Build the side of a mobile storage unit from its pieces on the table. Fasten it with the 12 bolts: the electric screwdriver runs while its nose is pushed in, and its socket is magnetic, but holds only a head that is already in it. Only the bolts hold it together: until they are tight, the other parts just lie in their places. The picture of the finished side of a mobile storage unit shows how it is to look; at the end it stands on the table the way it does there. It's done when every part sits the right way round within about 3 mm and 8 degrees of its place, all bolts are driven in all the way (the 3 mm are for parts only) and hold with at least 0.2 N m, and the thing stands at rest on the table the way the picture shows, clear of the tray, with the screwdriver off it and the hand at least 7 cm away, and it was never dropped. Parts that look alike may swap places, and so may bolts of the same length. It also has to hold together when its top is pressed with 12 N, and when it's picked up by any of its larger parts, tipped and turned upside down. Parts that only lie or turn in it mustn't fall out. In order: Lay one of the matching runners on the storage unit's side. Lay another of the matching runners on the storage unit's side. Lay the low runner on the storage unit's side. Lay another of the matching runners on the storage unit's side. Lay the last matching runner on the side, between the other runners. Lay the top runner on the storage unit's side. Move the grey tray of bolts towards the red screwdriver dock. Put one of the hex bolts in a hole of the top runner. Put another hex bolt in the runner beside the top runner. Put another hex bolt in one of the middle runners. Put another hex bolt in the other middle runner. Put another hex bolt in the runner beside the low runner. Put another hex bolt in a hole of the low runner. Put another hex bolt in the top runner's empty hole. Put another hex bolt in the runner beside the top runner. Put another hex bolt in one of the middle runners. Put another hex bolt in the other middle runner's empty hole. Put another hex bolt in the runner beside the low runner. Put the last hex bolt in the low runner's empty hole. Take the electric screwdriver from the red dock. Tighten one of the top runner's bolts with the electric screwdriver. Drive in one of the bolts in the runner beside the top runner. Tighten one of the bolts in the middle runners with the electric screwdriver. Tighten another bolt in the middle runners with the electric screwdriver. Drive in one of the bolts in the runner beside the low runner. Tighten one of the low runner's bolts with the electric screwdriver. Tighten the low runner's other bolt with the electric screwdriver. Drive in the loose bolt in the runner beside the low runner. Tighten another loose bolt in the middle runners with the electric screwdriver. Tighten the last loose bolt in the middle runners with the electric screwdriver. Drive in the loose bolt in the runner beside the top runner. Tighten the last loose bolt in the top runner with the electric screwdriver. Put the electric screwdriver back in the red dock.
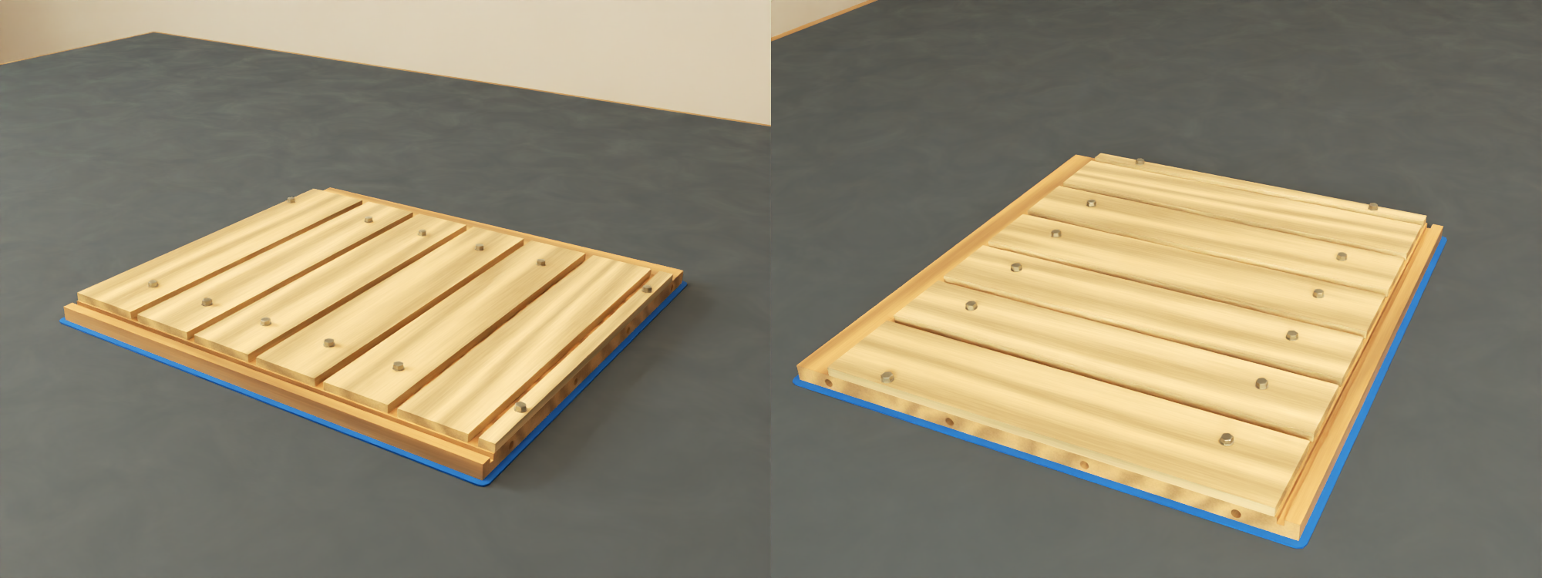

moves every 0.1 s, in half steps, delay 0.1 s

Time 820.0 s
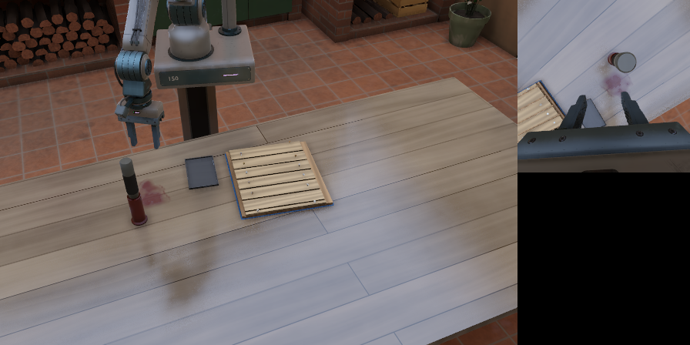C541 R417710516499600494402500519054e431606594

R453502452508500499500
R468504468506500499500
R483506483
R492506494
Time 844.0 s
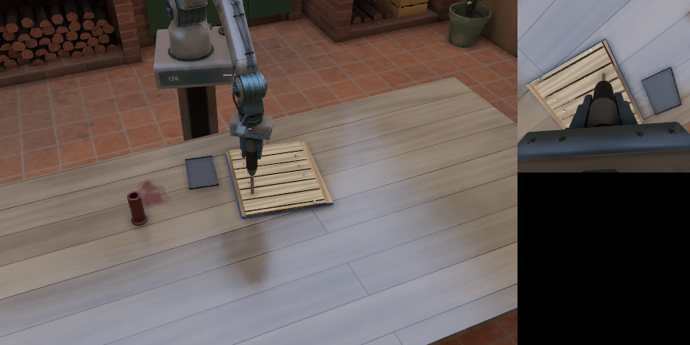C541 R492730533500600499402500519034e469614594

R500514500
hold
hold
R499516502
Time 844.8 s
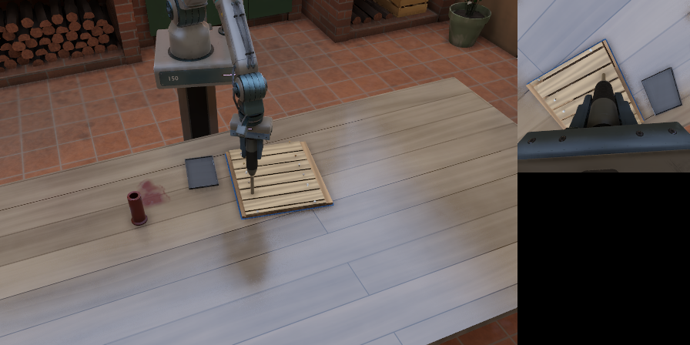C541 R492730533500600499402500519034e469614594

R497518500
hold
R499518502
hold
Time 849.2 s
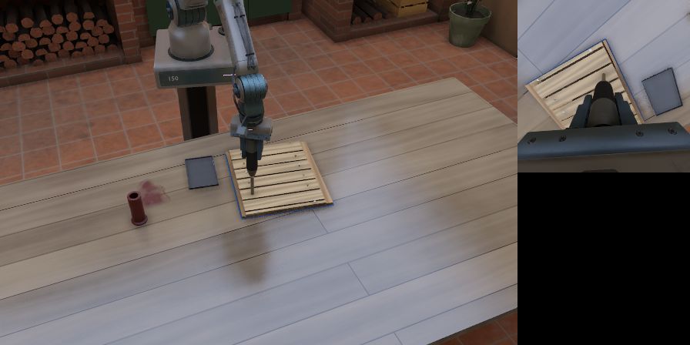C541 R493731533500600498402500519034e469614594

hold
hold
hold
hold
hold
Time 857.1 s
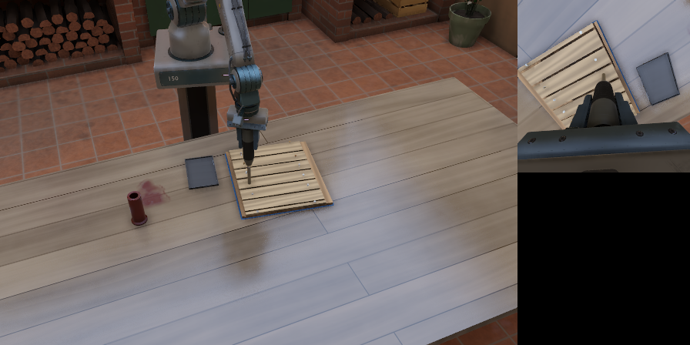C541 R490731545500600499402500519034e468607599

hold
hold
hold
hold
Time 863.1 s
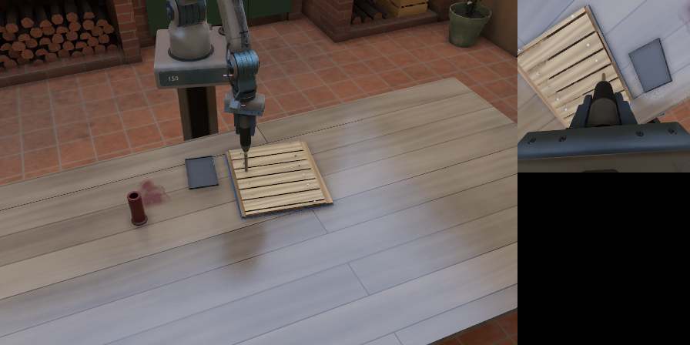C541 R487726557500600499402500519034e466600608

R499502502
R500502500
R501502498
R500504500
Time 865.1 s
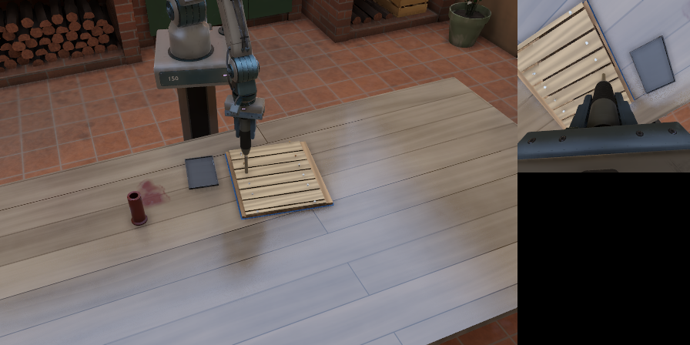C541 R487730557500600499402500519034e467602605

R500508500
R499510502
R499510502
R497512500
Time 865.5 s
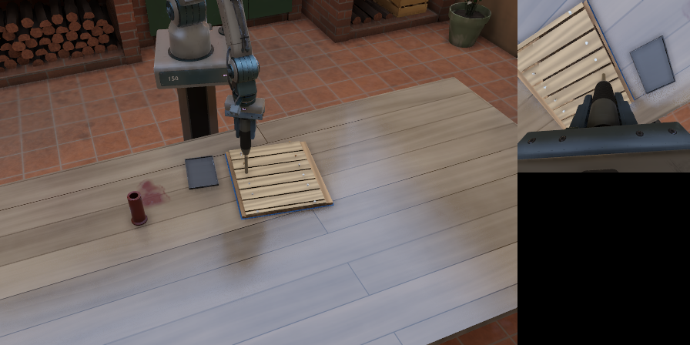C541 R487730557500600498402500519034e467602605

hold
R500514500
hold
hold
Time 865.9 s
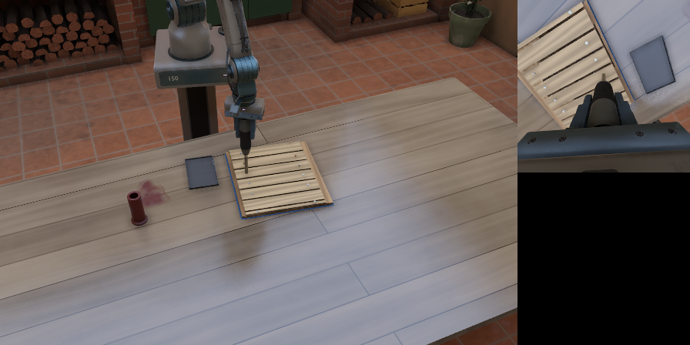C541 R487730556500600499402500519034e467602605

hold
R499514502
hold
R499516502
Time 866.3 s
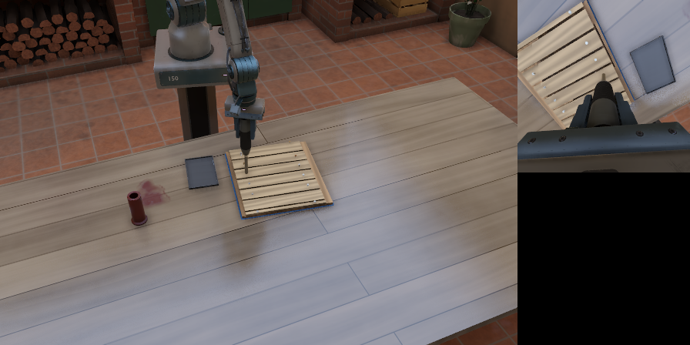C541 R487731557500600499402500519034e467602605

hold
hold
hold
hold
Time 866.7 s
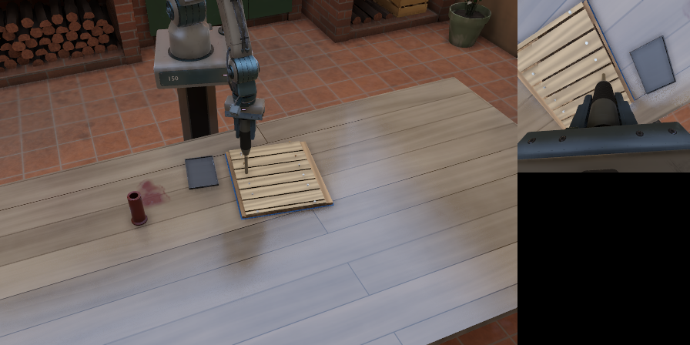C541 R487731557500600499402500519034e467602605

hold
R502516501
hold
R499514502
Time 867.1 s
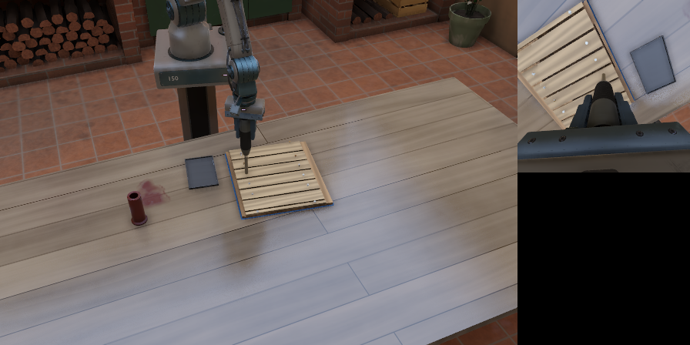C541 R488731557499600499402499519034e467602605

hold
hold
hold
hold
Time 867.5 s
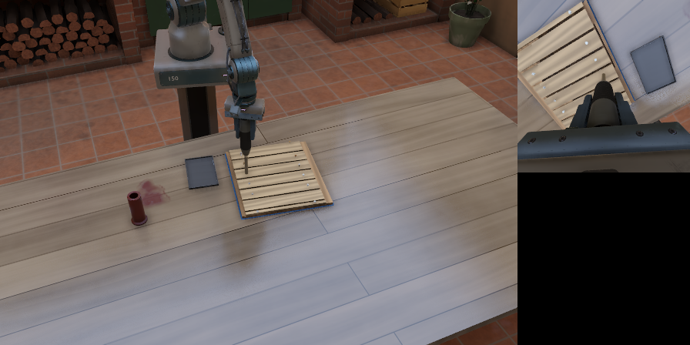C541 R487731557500600498402500519034e467602605

hold
hold
hold
hold
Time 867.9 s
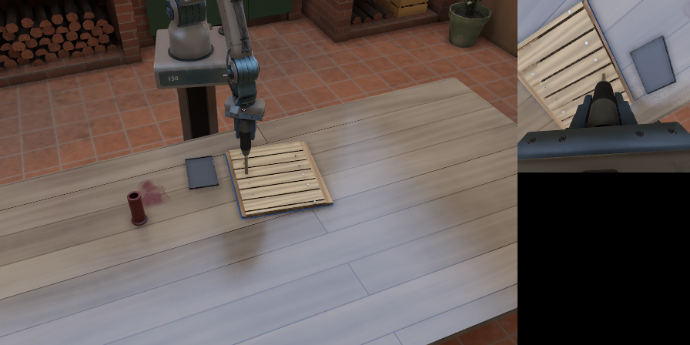C541 R487731557500600498402500519034e467602605

hold
hold
hold
hold
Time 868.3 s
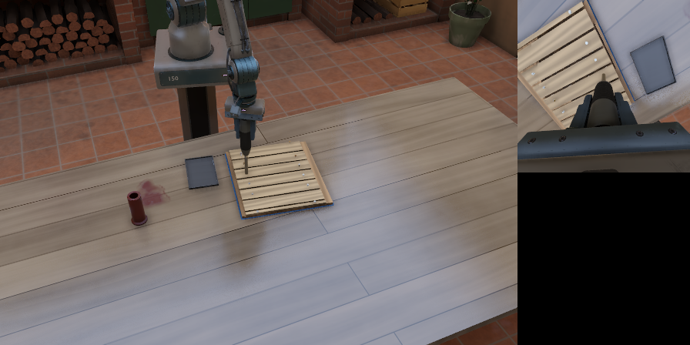C541 R487731557500600498402500519034e467602605

hold
hold
hold
hold
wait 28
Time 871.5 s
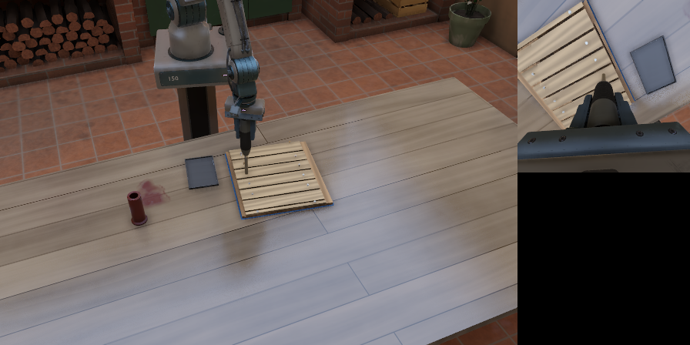C541 R487731557500600498402500519034e467602605

hold
hold
hold
hold
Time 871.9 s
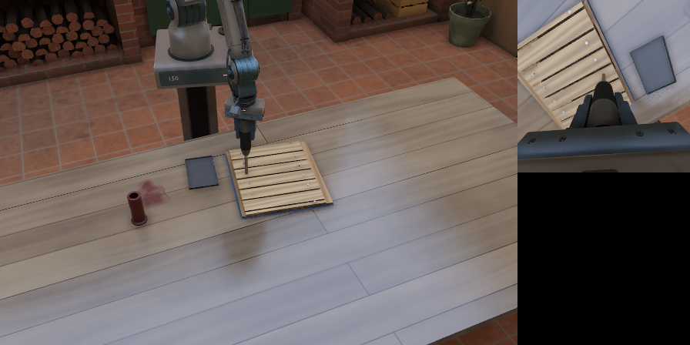C541 R487731557500600498402500519034e467602605

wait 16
R499506502
R499498502
R498486503
R497476508
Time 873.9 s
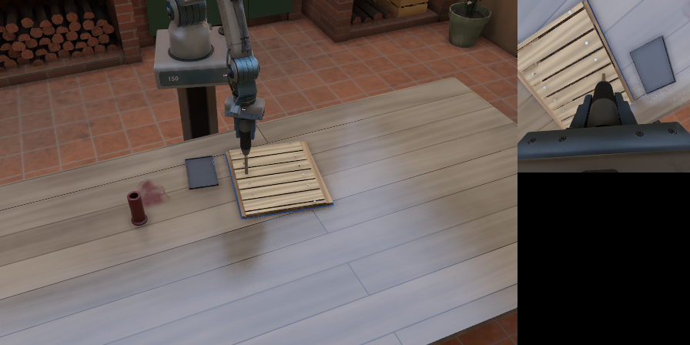C541 R487730557500600498402500519034e466601606

R493472524
R490476542
R490488549
R490498546
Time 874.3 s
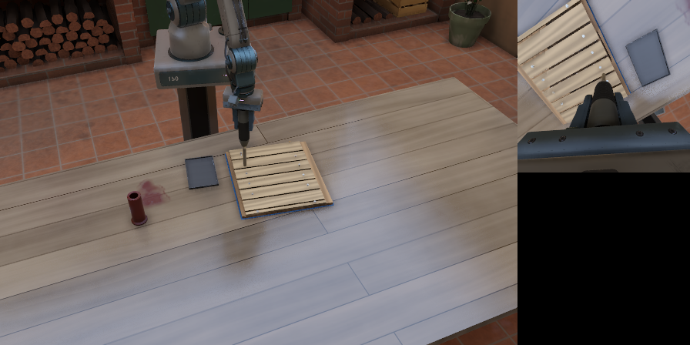C541 R486726564500600499402500519034e465596612

R492504529
R496504512
R499504504
R500506500
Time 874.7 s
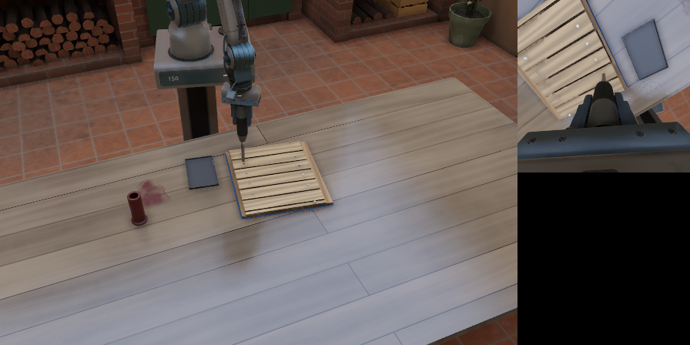C541 R485727568500600499402500519034e464595613

R500506500
R501506498
R502506501
R502504501
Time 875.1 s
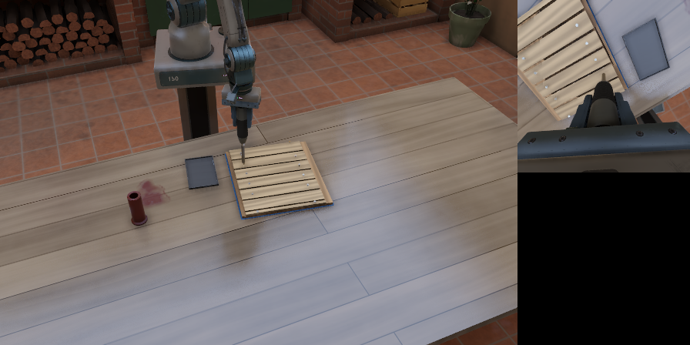C541 R485729568500600499402500519034e465596612

R499508502
R499512502
R497512500
R497510500
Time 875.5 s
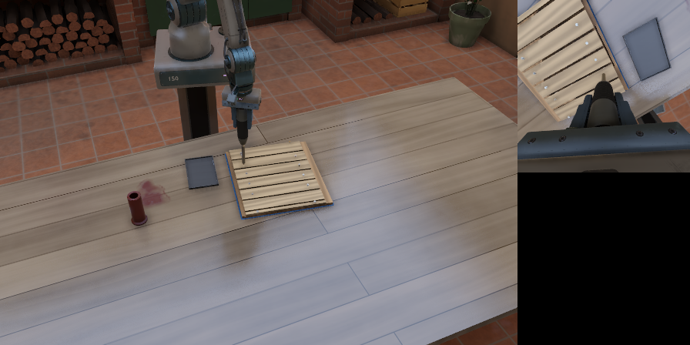C541 R485730568500600499402500519034e465597611

R499512502
R502512501
hold
hold
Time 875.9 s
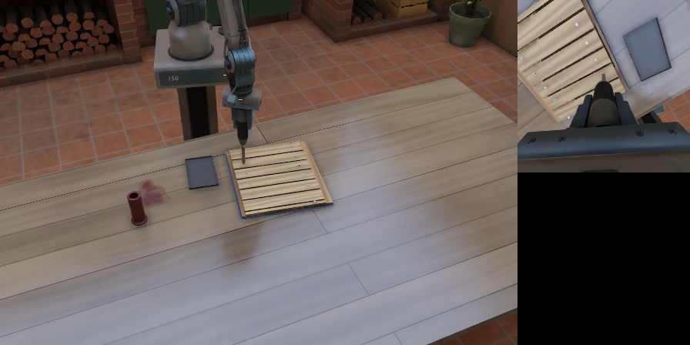C541 R485730568499600499402500519034e466597611

hold
hold
hold
hold
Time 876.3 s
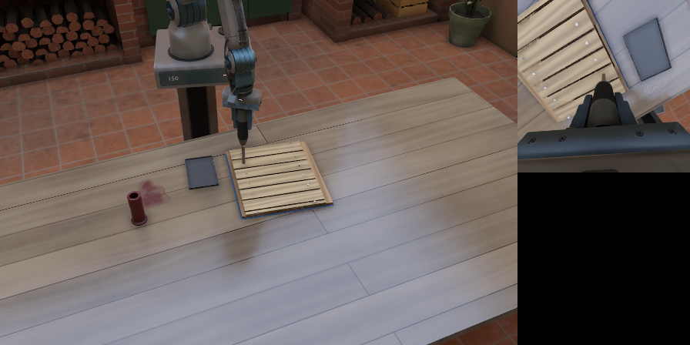C541 R485730568499600499402500519034e466597611

hold
hold
R500510500
R497510500
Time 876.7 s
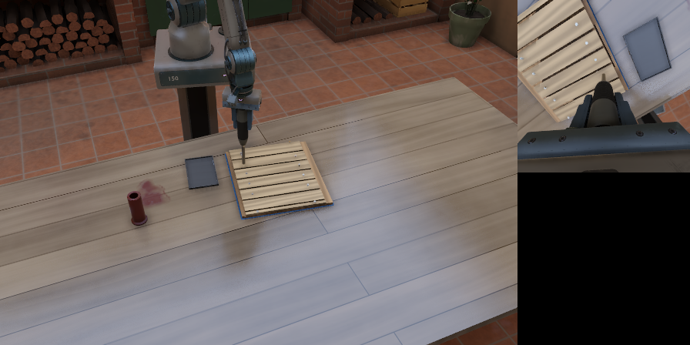C541 R485730568499600499402500519034e466597611

hold
R497512500
hold
R499512502
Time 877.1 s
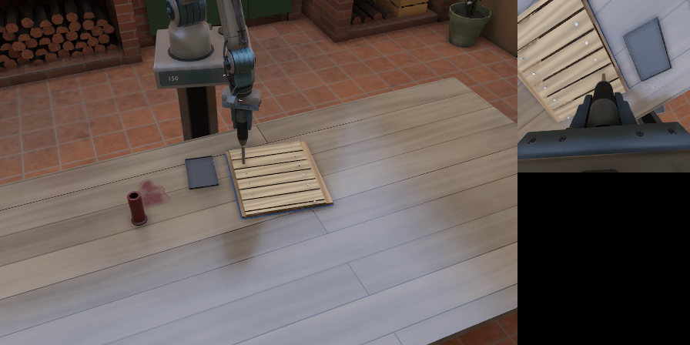C541 R485731568500600499402500519034e465597610

hold
R499512502
hold
R499512502
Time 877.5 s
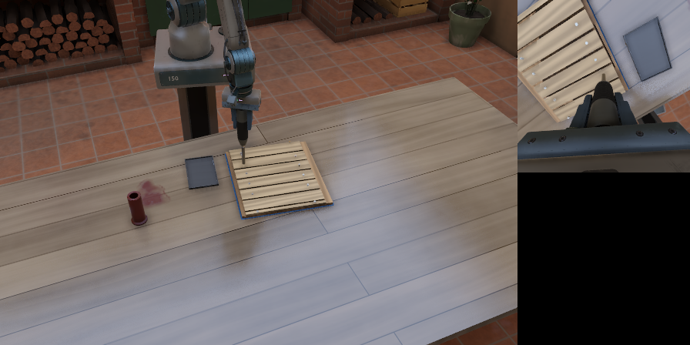C541 R485731568500600498402500519034e466597611

hold
R499514502
hold
hold
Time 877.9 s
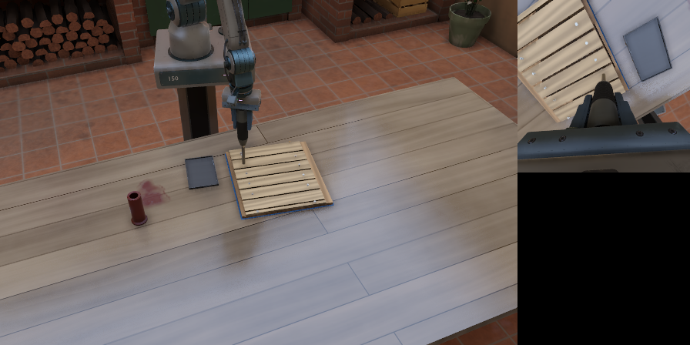C541 R485731569500600498402500519034e466598611

R499514502
hold
hold
hold
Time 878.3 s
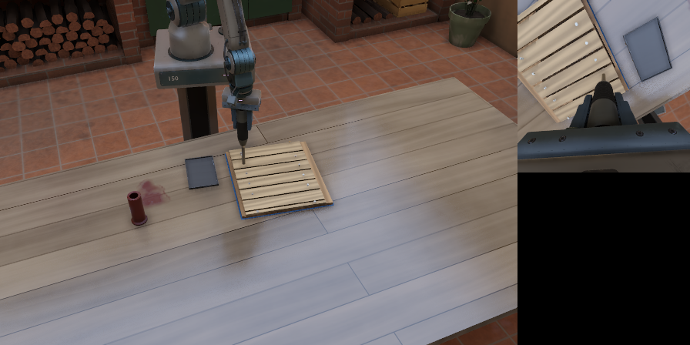C541 R485731569500600498402500519034e466598610

hold
hold
hold
hold
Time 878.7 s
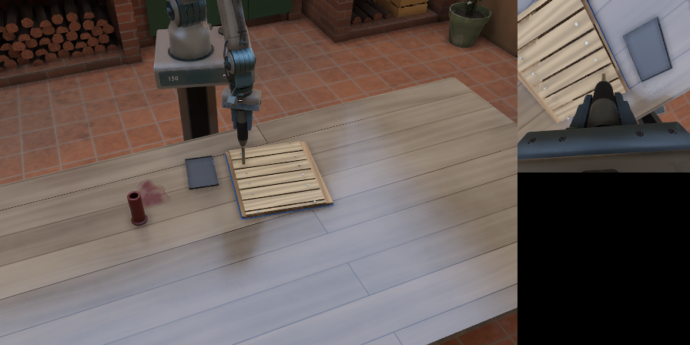C541 R485731569500600498402500519034e466598610

hold
hold
hold
hold
